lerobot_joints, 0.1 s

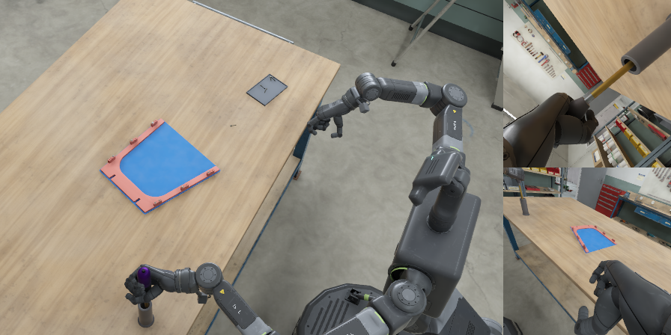R joints 99 81 -77 115 103 -61 20, 449 -277 194, -12 32 -94, 94 35 0, 29, tips 16 17 107, 16 77 107, 6 44 74, -10 40 66, -21 39 59. L joints 95 60 -87 84 11 -53 -11, 690 529 238, 41 91 -11, -89 42 16, 0, tips 35 -62 103, 20 -36 72, 5 -36 73, -9 -32 69, -21 -31 68. Torso joints 192. Base. Camera 299 980 1631, 17 -57 -80, -89 -43 12
{"right_j1.pos": 98.5, "right_j2.pos": 80.8, "right_j3.pos": -76.7, "right_j4.pos": 115.2, "right_j5.pos": 103.1, "right_j6.pos": -61.2, "right_j7.pos": 19.9, "right_grip.pos": 30, "right_thumb_x.pos": 15.7, "right_thumb_y.pos": 16.8, "right_thumb_z.pos": 107.1, "right_index_x.pos": 16.2, "right_index_y.pos": 77.2, "right_index_z.pos": 107.4, "right_middle_x.pos": 6.4, "right_middle_y.pos": 43.6, "right_middle_z.pos": 74.2, "right_ring_x.pos": -10.0, "right_ring_y.pos": 40.0, "right_ring_z.pos": 65.6, "right_little_x.pos": -21.1, "right_little_y.pos": 38.9, "right_little_z.pos": 59.5, "left_j1.pos": 95.2, "left_j2.pos": 60.3, "left_j3.pos": -87.0, "left_j4.pos": 83.6, "left_j5.pos": 11.3, "left_j6.pos": -52.8, "left_j7.pos": -11.5, "left_grip.pos": 0, "left_thumb_x.pos": 34.9, "left_thumb_y.pos": -61.6, "left_thumb_z.pos": 103.4, "left_index_x.pos": 19.7, "left_index_y.pos": -36.0, "left_index_z.pos": 71.7, "left_middle_x.pos": 5.4, "left_middle_y.pos": -36.2, "left_middle_z.pos": 72.7, "left_ring_x.pos": -9.4, "left_ring_y.pos": -32.2, "left_ring_z.pos": 69.4, "left_little_x.pos": -21.2, "left_little_y.pos": -31.2, "left_little_z.pos": 67.9, "t1.pos": 191.7, "forward.pos": 0.0, "left.pos": 0.0, "turn_left.pos": 0.0}

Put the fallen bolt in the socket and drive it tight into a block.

{"right_j1.pos": 98.2, "right_j2.pos": 80.7, "right_j3.pos": -77.0, "right_j4.pos": 115.2, "right_j5.pos": 103.0, "right_j6.pos": -60.8, "right_j7.pos": 19.8, "right_grip.pos": 30, "right_thumb_x.pos": 15.7, "right_thumb_y.pos": 17.0, "right_thumb_z.pos": 107.4, "right_index_x.pos": 16.0, "right_index_y.pos": 76.5, "right_index_z.pos": 107.4, "right_middle_x.pos": 6.3, "right_middle_y.pos": 43.8, "right_middle_z.pos": 73.8, "right_ring_x.pos": -10.0, "right_ring_y.pos": 40.3, "right_ring_z.pos": 65.1, "right_little_x.pos": -21.0, "right_little_y.pos": 38.6, "right_little_z.pos": 59.0, "left_j1.pos": 98.7, "left_j2.pos": 59.9, "left_j3.pos": -87.5, "left_j4.pos": 83.0, "left_j5.pos": 15.3, "left_j6.pos": -53.4, "left_j7.pos": -15.0, "left_grip.pos": 0, "left_thumb_x.pos": 34.5, "left_thumb_y.pos": -63.1, "left_thumb_z.pos": 102.6, "left_index_x.pos": 20.1, "left_index_y.pos": -44.3, "left_index_z.pos": 57.2, "left_middle_x.pos": 5.4, "left_middle_y.pos": -42.4, "left_middle_z.pos": 55.8, "left_ring_x.pos": -9.5, "left_ring_y.pos": -40.5, "left_ring_z.pos": 51.2, "left_little_x.pos": -21.3, "left_little_y.pos": -39.8, "left_little_z.pos": 47.4, "t1.pos": 193.8, "forward.pos": 0.2, "left.pos": -0.1, "turn_left.pos": 0.0}
